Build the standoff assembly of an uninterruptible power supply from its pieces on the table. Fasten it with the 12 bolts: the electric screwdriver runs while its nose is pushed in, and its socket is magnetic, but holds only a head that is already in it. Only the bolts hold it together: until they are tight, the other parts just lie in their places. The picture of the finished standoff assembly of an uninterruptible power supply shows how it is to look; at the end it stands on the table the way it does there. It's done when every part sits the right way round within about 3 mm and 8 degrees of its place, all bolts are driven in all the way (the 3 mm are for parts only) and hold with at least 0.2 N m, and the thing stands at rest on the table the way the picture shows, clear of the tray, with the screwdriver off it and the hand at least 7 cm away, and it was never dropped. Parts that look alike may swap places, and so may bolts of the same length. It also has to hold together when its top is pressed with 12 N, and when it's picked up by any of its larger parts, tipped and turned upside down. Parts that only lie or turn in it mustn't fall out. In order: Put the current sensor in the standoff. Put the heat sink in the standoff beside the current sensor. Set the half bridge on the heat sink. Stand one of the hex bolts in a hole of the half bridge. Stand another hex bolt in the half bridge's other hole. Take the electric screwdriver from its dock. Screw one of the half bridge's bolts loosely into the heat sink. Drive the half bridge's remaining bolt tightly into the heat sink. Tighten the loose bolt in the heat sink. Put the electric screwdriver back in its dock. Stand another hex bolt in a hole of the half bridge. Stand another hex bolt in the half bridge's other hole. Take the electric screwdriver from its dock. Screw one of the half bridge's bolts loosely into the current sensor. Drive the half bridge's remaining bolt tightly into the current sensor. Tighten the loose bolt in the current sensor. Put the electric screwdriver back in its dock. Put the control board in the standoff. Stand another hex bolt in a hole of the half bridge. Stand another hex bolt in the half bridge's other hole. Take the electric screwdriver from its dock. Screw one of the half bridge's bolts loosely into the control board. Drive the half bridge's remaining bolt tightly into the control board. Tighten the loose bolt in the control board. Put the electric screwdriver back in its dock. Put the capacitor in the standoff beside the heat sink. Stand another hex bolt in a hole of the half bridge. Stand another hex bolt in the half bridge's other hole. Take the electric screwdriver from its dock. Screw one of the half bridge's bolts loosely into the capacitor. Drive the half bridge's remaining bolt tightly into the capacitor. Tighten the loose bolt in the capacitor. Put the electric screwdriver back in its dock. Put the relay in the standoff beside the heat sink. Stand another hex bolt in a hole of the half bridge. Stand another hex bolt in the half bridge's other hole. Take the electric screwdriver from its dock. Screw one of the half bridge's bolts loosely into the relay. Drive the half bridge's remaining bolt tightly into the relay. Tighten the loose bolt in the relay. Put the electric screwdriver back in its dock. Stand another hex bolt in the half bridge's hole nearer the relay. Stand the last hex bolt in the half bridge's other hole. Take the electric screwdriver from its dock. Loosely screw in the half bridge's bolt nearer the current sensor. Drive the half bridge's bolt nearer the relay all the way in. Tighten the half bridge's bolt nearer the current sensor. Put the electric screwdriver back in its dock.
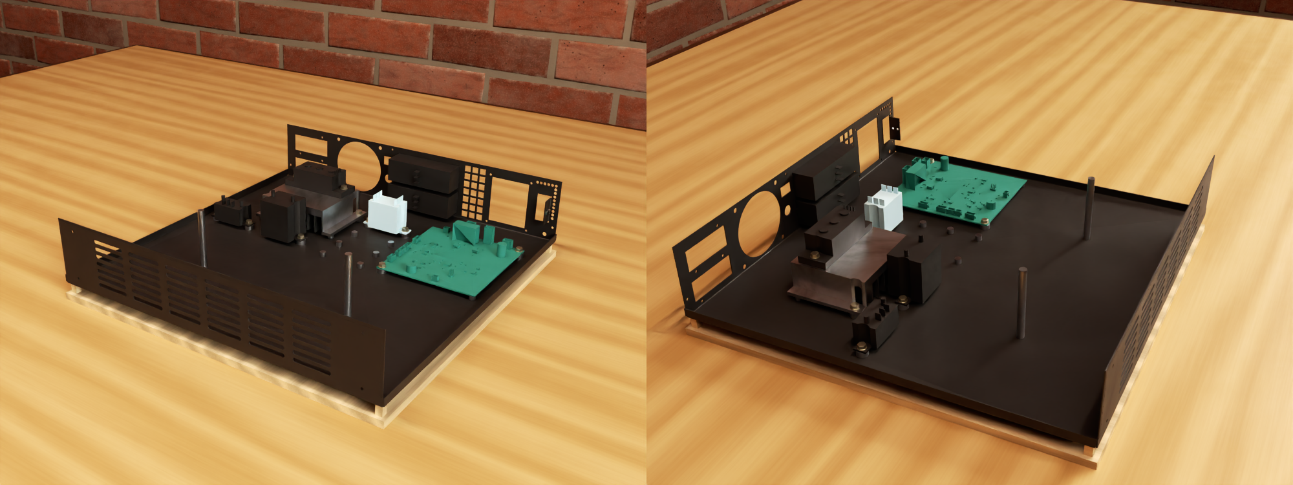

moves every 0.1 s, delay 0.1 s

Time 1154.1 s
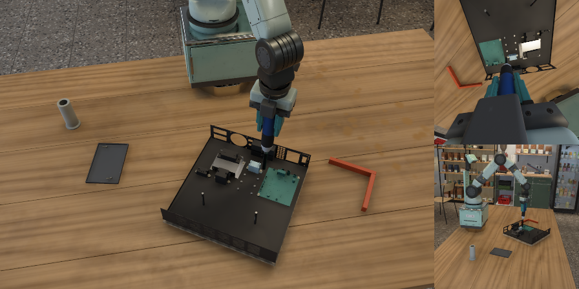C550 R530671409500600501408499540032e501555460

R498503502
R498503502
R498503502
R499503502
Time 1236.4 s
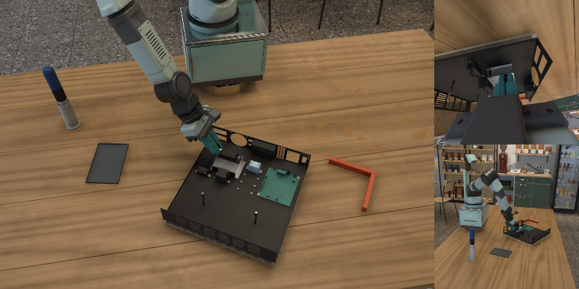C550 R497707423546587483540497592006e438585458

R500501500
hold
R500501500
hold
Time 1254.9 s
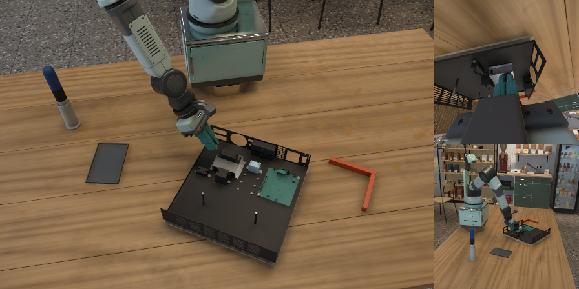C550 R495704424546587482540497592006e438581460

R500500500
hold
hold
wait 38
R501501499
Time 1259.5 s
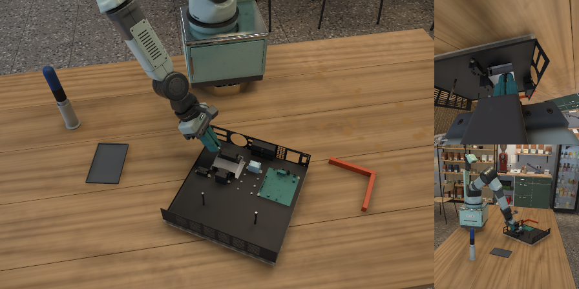C550 R496705423547587483540497592006e438583459

R503503499
R502503499
R501502499
R501501500
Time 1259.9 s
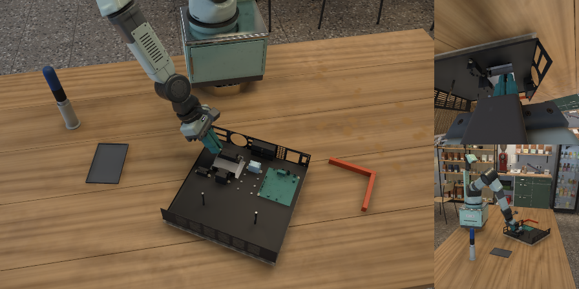C550 R497707423547587482540497592006e438584458

R501501500
R500502500
hold
R500501500
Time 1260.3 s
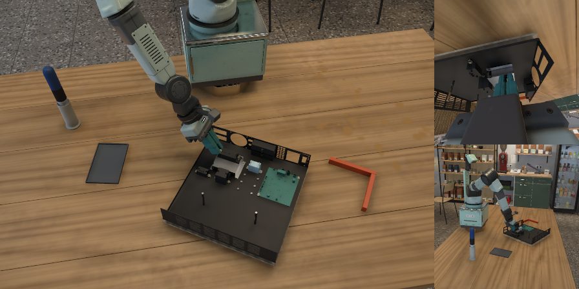C550 R497707423547587482540497592006e438585458

hold
R501501500
hold
R500500500
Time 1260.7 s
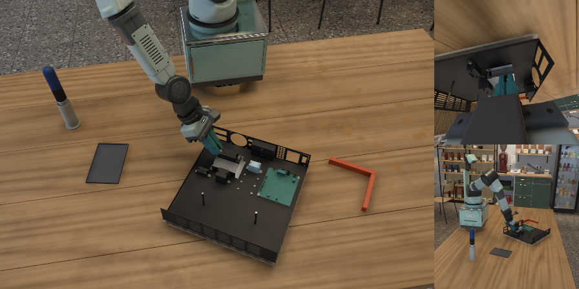C550 R498707423547587482540497592006e438585457

hold
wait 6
R501500500
R501499500
hold
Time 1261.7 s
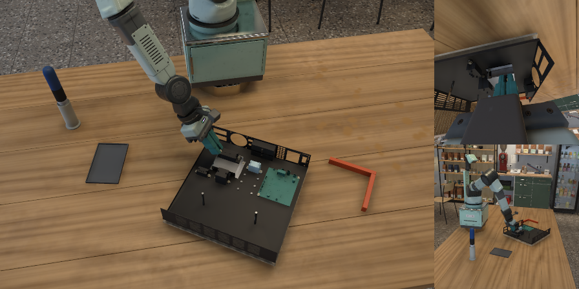C550 R498707423547587482540497592006e438585457

hold
hold
R500500501
hold
R500501500
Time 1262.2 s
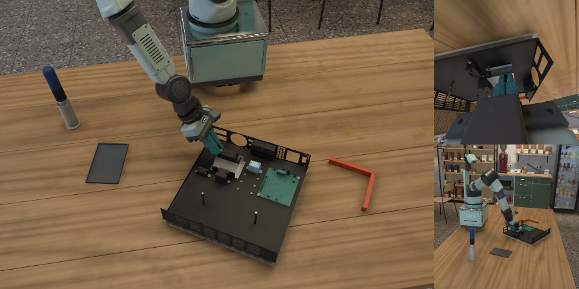C550 R498707423547587482540497592006e438585458

hold
R501501500
R500502500
hold
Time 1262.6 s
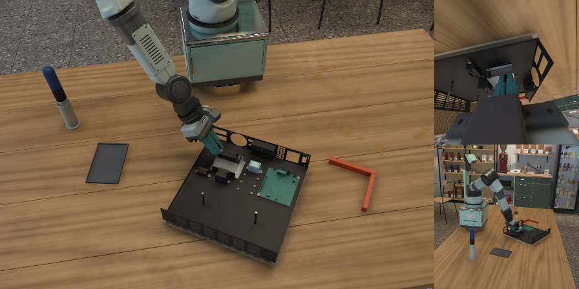C550 R498707423547587482540497592006e438585457

R500500500
R500501501
hold
hold
R500501500
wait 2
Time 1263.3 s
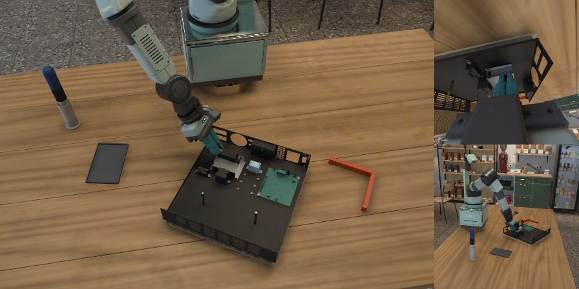C550 R498707423547587482540497592006e438586458

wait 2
R500500500
hold
R499499500
hold
R499500500
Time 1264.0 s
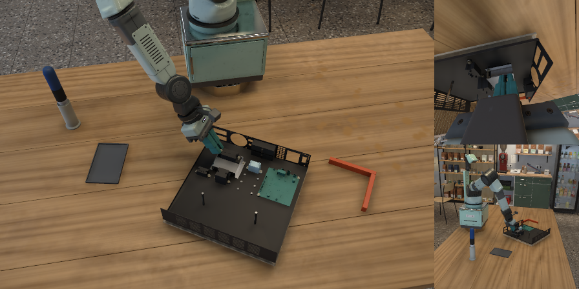C550 R498707423547587482540497592006e438585458

R500501500
R500502500
R500502500
hold
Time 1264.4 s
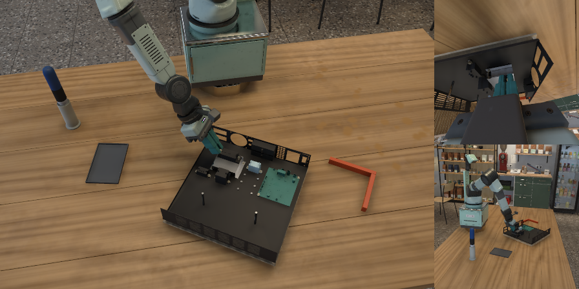C550 R498707423547587482540497592006e438585458

R499503500
R500501501
hold
R500501500
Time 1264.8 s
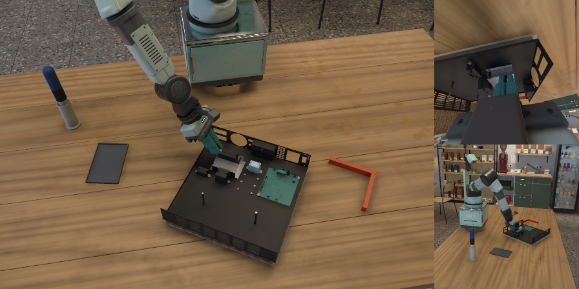C550 R497707423547586482540497592006e437586458

hold
hold
hold
hold
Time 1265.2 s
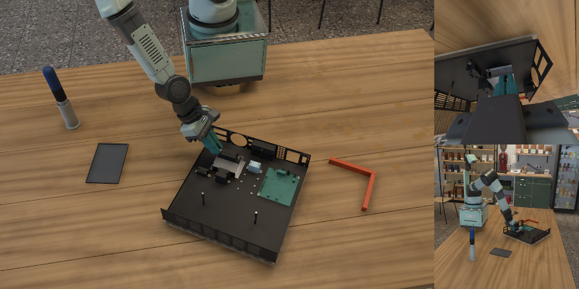C550 R497707423547587482540497592006e438586458

hold
hold
R500500500
hold
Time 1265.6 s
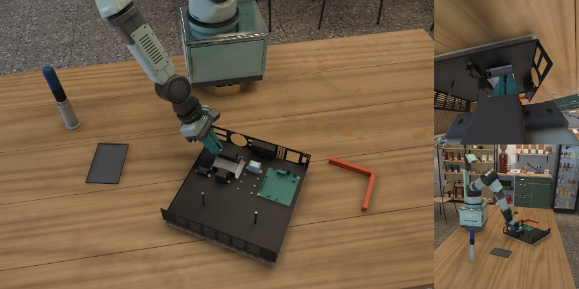C550 R497707423547587482540497592006e438586458

R501500499
hold
hold
R500501500
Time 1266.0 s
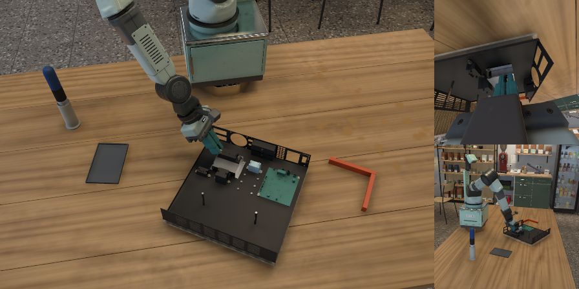C550 R498707423547587482540497592006e438585458

R500502500
hold
R500500500
hold
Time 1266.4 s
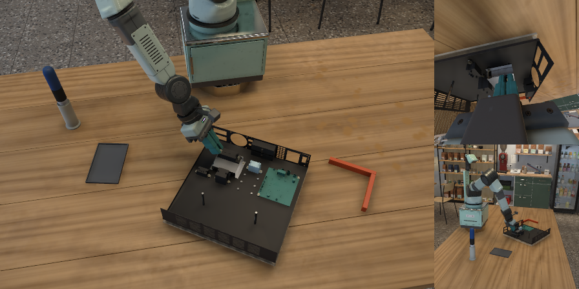C550 R498707423547587482540497592006e438586458

R500501500
hold
hold
hold
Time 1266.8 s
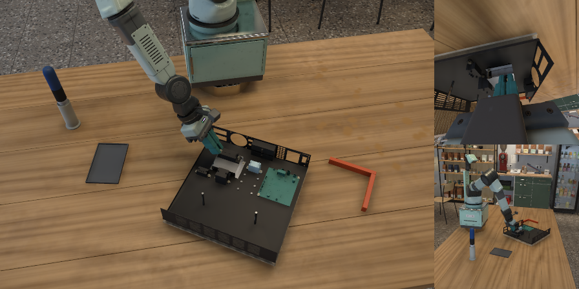C550 R498707423547587482540497592006e438585458

hold
hold
R499500500
R499499500
R500499501
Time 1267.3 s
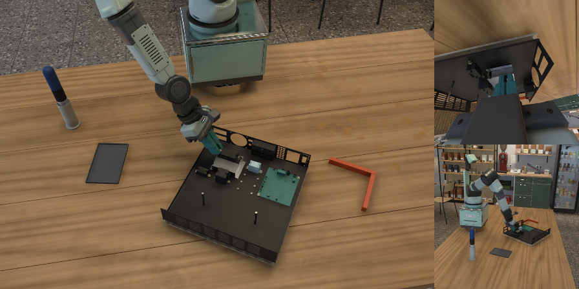C550 R497707423547587482540497592006e438586458

R501499502
R501500501
hold
R500501500
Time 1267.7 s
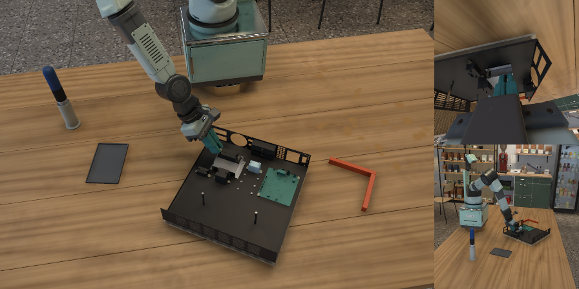C550 R498707423547587482540497592006e438585458

R500502500
hold
R500502500
hold
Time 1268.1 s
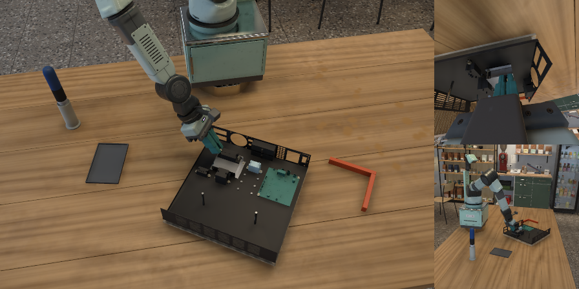C550 R498707423547587482540497592006e438585458

R500500500
R500501500
hold
hold
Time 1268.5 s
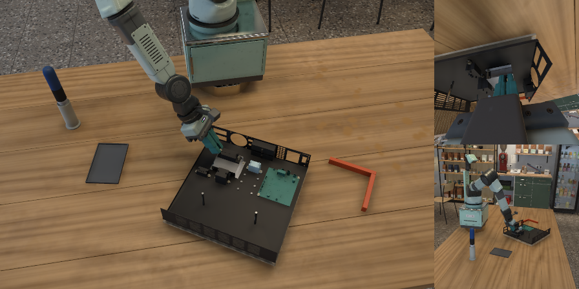C550 R498707423547587482540497592006e438585458

hold
hold
hold
hold
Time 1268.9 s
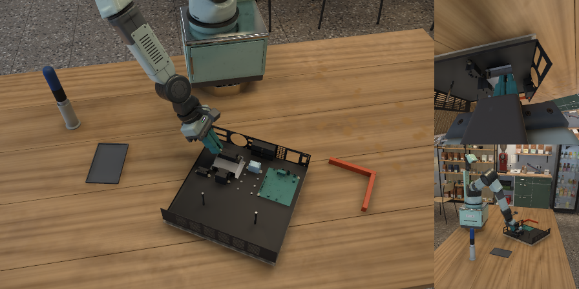C550 R498707423547587482540497592006e438586458

R501500500
R501498500
hold
hold
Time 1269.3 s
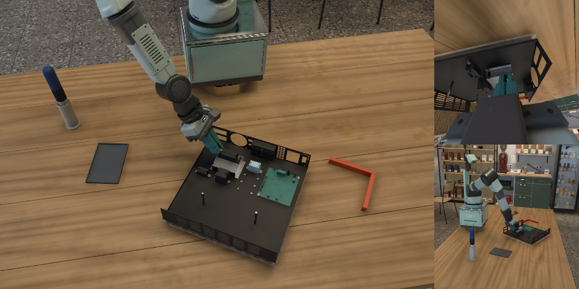C550 R498707423547587482540497592006e438585458

hold
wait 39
R500497500
R500492500
R494487500498498503500
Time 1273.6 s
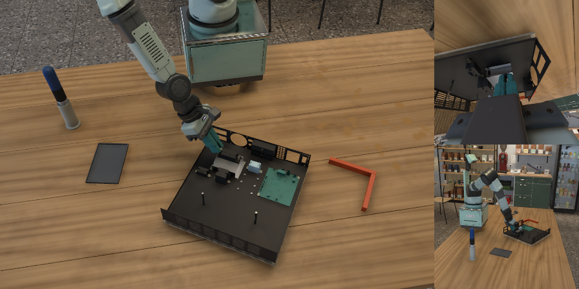C550 R498706423547587482540497592006e438584458

R483482500494495507500
R470486500490491513500
R459499500487486519500
R451508500486483524500
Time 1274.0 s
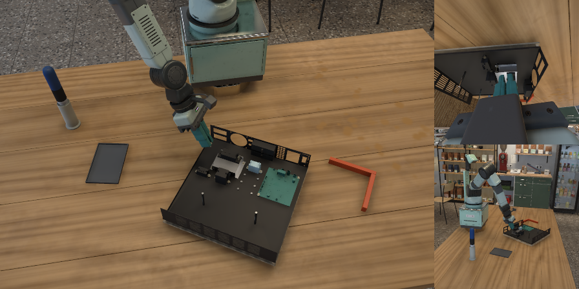C550 R488700423536590477529513595006e441575463

R449510499487483525500
R448509499488483526500
R448508499489483527500
R448508499491483527500
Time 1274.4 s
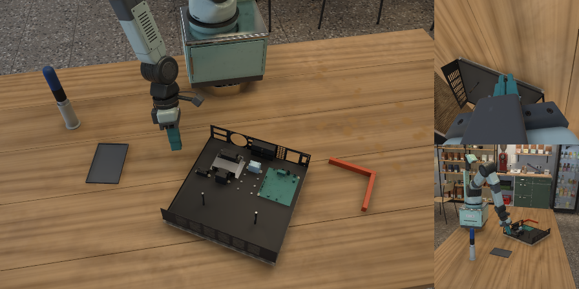C550 R466704423508593464494536593006e444572463

R447508500492483528500
R447508500494484529500
R447508500495484530500
R449507499496485530500
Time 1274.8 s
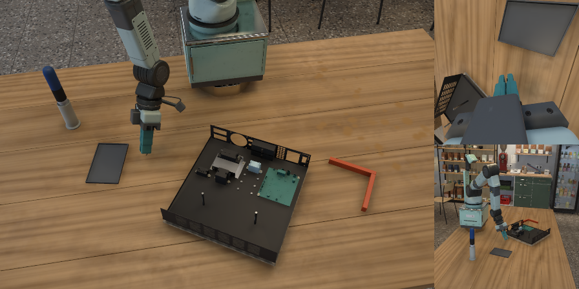C550 R442708423481586452455536582006e446575458

R448507499498486531500
R452507499499488530500
R458508500500490526500
R469510500501493519500
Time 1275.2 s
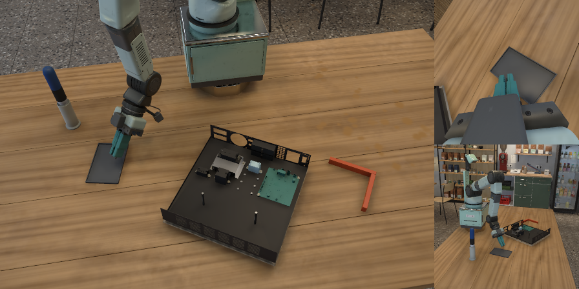C550 R421711422457570443428512569006e448587449

R481512500500496512500
R492510500500499506500
hold
hold
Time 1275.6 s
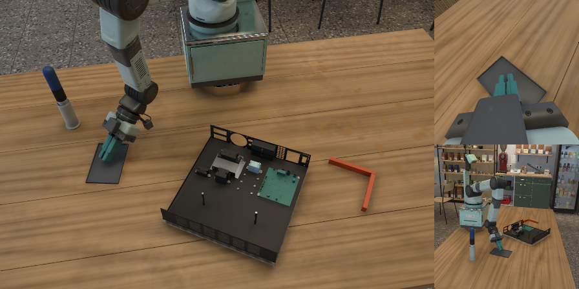C550 R414715422450563441424500565006e447597444

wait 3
R500501500
R500502500
R500503500
R501503500
